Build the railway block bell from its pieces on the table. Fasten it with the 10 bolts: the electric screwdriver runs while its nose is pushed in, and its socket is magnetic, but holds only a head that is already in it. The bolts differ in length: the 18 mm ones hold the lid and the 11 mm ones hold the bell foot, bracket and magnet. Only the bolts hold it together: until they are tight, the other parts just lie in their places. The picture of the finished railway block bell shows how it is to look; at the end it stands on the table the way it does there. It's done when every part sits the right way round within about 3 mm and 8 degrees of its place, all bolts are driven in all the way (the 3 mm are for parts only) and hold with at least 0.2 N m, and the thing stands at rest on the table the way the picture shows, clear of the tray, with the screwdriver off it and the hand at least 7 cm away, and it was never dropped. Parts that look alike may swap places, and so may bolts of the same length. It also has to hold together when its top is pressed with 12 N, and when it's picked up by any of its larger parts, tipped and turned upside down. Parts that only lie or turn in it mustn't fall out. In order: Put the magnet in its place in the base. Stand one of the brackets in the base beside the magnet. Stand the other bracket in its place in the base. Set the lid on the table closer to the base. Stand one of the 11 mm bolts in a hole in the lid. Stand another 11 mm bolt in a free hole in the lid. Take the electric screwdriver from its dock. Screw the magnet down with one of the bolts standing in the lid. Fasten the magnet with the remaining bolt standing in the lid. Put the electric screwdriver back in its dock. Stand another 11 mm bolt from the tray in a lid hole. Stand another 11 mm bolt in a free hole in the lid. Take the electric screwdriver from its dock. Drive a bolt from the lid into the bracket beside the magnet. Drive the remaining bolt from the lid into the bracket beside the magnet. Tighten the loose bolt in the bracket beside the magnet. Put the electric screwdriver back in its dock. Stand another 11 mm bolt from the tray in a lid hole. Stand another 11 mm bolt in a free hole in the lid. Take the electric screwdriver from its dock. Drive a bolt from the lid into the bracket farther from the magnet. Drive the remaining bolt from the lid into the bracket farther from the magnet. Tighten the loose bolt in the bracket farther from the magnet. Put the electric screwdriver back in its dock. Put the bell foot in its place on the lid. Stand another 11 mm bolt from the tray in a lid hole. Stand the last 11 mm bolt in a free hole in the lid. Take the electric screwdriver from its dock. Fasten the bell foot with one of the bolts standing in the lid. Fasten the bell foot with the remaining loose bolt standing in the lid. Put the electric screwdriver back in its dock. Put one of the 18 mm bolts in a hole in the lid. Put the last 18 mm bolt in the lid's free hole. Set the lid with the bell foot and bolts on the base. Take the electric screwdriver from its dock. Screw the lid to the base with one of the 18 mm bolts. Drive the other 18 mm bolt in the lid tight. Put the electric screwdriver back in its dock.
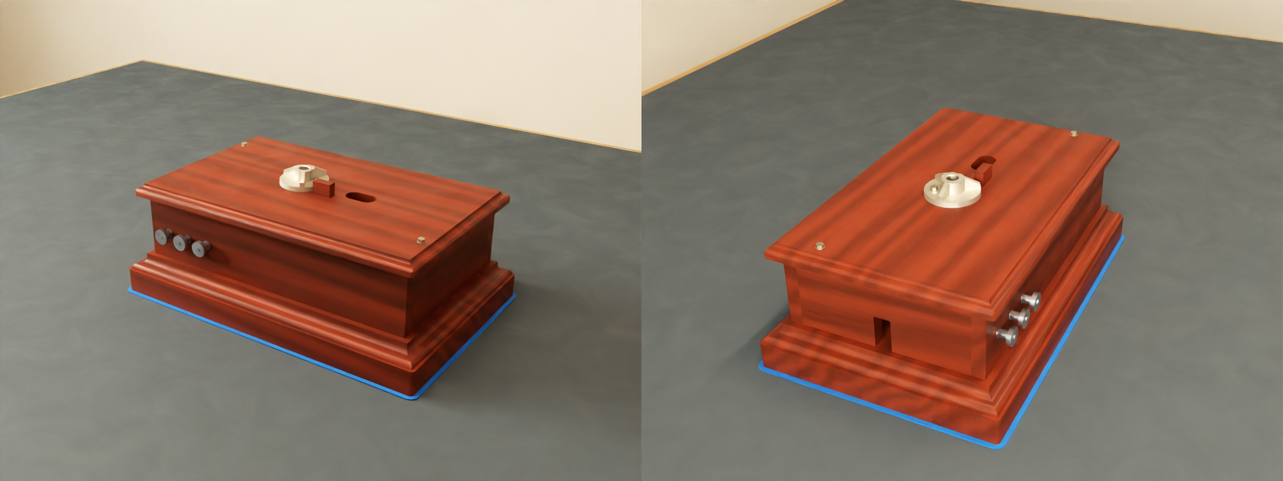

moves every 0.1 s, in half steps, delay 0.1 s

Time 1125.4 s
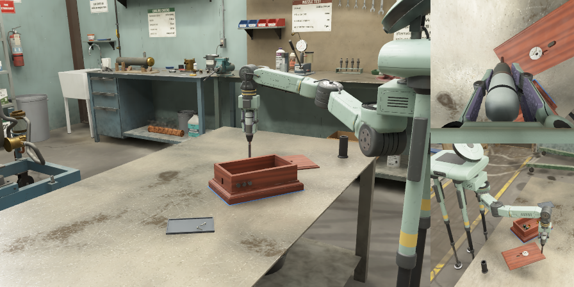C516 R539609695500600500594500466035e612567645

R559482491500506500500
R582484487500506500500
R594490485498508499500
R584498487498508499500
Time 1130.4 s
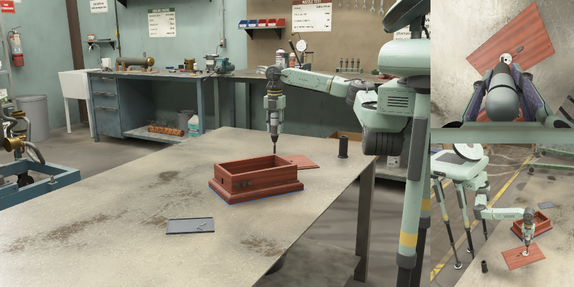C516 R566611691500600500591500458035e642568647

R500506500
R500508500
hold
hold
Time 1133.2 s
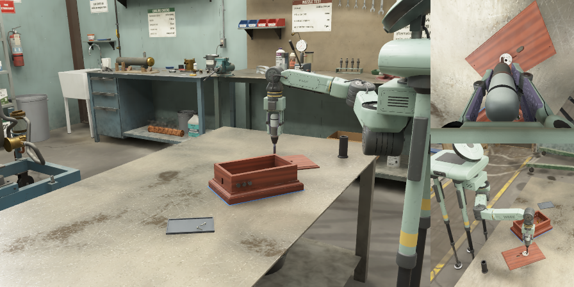C516 R566612691500600500591500458035e642568647

hold
hold
hold
R500508500
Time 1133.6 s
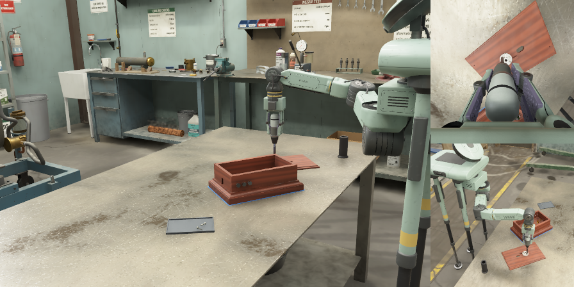C516 R566612691500600500591500458035e642568647

hold
hold
hold
hold
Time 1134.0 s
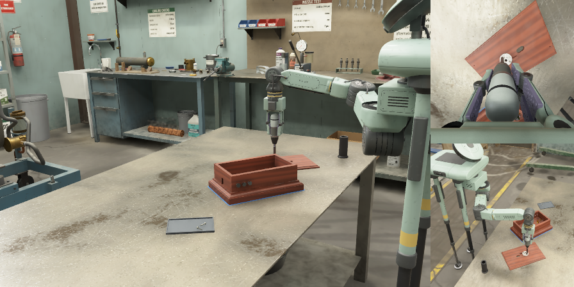C516 R566612691500600500591500458035e643568647

hold
hold
hold
hold
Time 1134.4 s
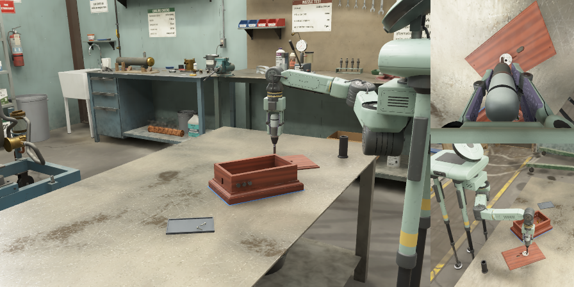C516 R566612691500600500591500458035e643568647

R500508500
hold
hold
hold
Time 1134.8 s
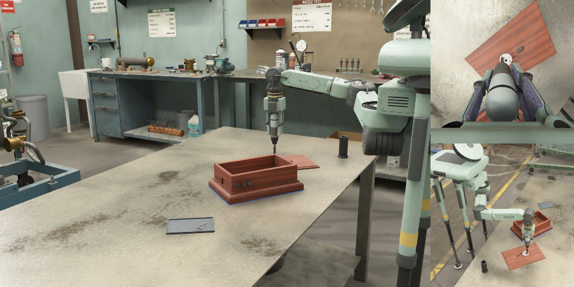C516 R566613691500600500591500458035e643568647

hold
hold
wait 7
R499504502500496500500
R499500502500492500500
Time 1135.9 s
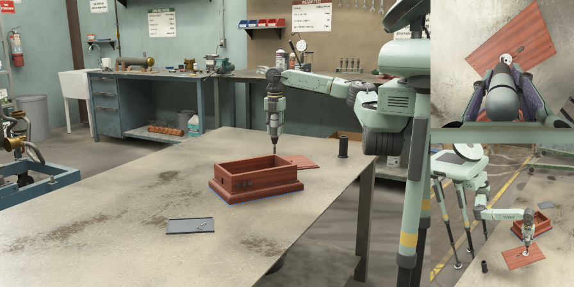C516 R566613691500600500591500459035e643568647

R500496500500492500500
R500496500
R500492500500498500500
R500490500
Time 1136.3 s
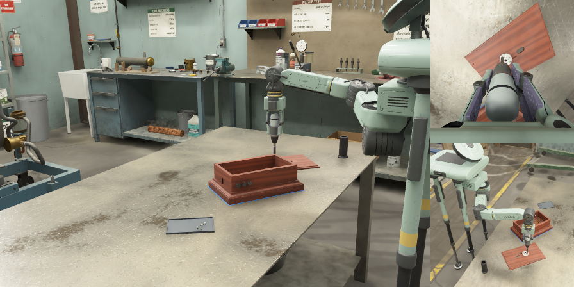C516 R566612691500600499593500463035e642568647

hold
hold
hold
hold
hold
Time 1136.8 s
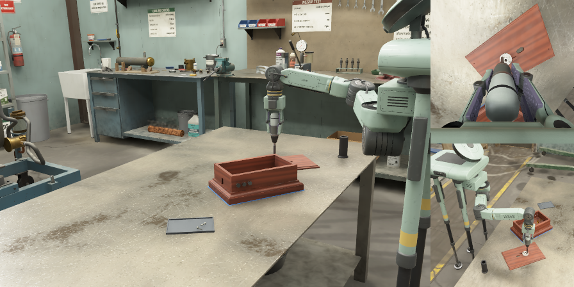C516 R566611691500600500593500463035e642568647

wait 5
R500496500
R500494500
R500490500
R506484500500502500500
R514478503500504500500
R531472508500510500500
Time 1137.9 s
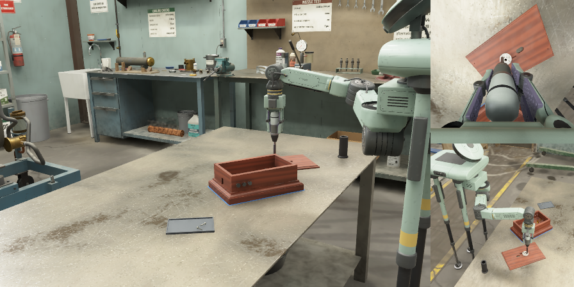C516 R566609691500600499593500462035e642567646

R550470511500516500500
R571472517500524500500
R586472521500528500500
R596472522500532500500
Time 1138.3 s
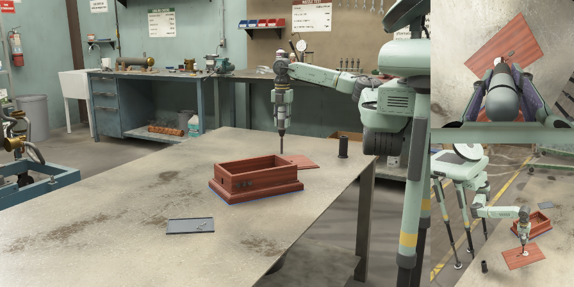C516 R576604693500600500588500452035e649564644

R597472520500532500500
R595474522500532500500
R596474522500532500500
R598474523501532498500
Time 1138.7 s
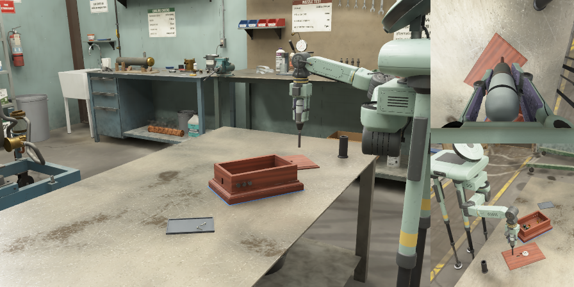C516 R597598698499600500573501432035e662561640

R603474523501534498500
R603474523500534500500
R601474522500532500500
R597474520500532500500
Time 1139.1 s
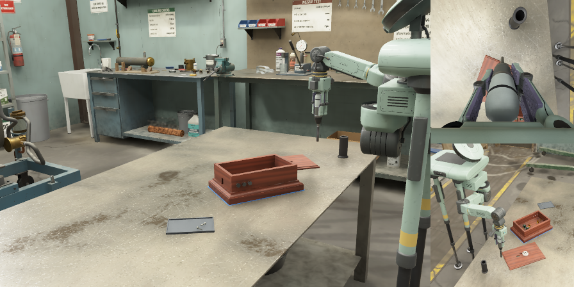C516 R619593703499600500554500416035e672559634

R597474520501532498500
R588478521501528498500
R574482518500524500500
R553492512500518500500
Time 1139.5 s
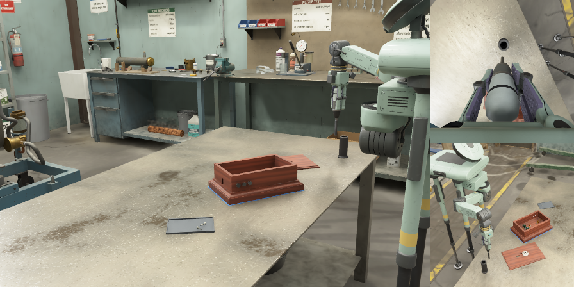C516 R642588709499600500531500405035e677556630

R536502507501512498500
R518510505501506498500
R504516501
R498532499
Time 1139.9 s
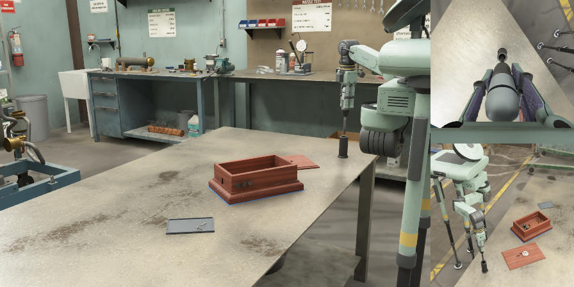C516 R649589710500600500524500403035e678556630

R500550500
R500562500
R500568500
R500566500
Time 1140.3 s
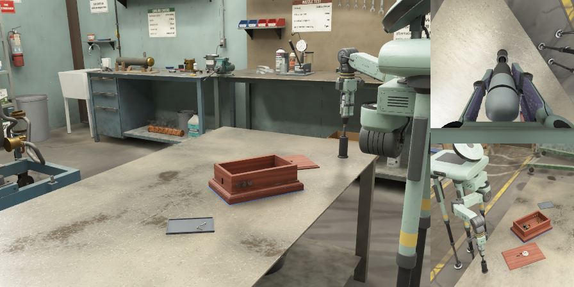C516 R648599710500600500524500403035e682561629

R500558500e515538501
R501542498
R499528497
R498514499
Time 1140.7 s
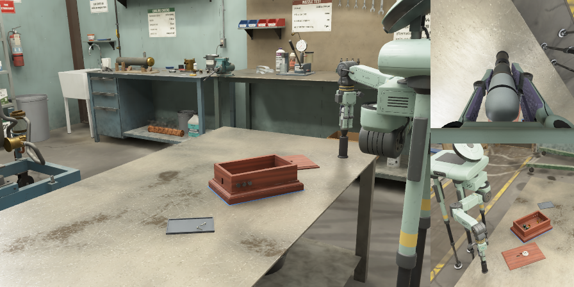C516 R648612710500600500524500403035e685569629

R500506500
R500502500
hold
hold
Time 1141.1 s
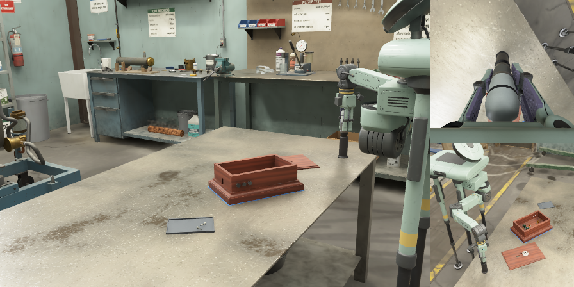C516 R648614710500600500524500403035e685570629

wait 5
R500500500500500500522
hold
hold
hold
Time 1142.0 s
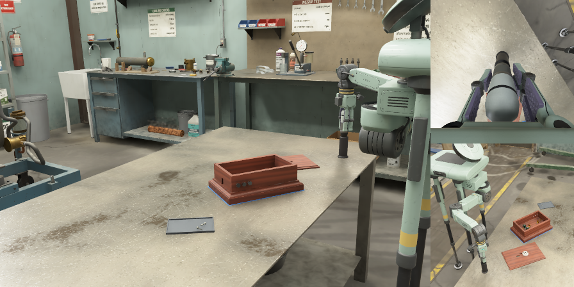C516 R648614710499600500524500403046e686570629

hold
hold
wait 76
R500496500
R500490500
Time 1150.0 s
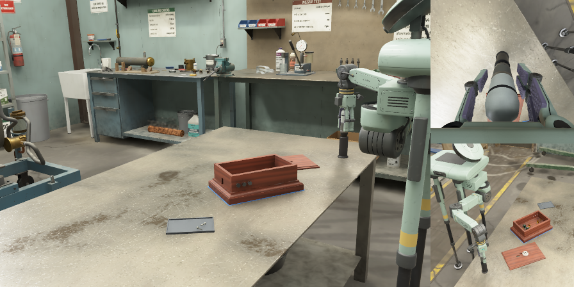C516 R648614710500600500524500403058e685570629

R500476500
R500462500
R502444501
R502436501
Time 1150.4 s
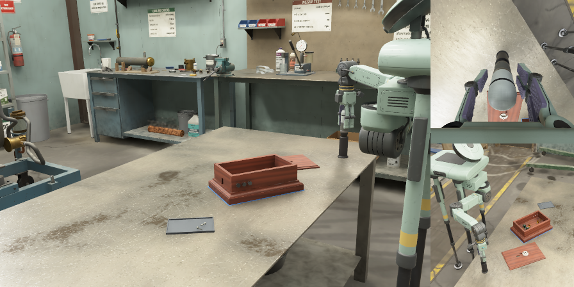C516 R648608710499600500524500403058e684566629

R498430499
R495432496500498500503
R488442487500484500503
R476454474500470500493
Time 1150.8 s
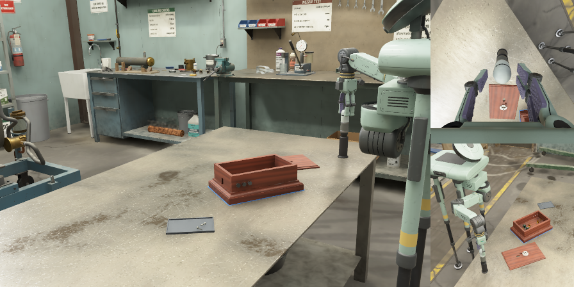C516 R648595710499600500524501403059e681560629

R459476456498456499500
R445494442501446498493
R433508429500442500500
R427514422498444499500
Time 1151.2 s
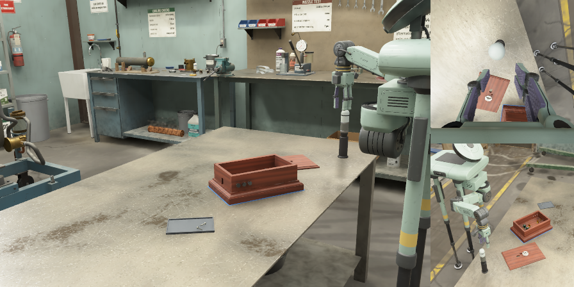C516 R640589701500600501553501415048e682558627

R426514424498448499497
R426516424499452502494e509490488
R425518422499454502500
R425518422497456501500
